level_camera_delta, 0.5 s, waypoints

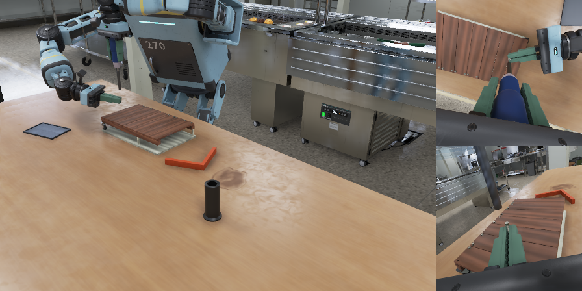R -376 501 1401, 97 15 -18, -19 0 -98, 2. L -363 341 1404, 0 100 0, -79 0 61, 34. Base. Camera 619, 0 44 90, 100 0 0

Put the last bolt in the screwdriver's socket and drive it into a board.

R500500500500500500501 L498521496500500500486 B500500500
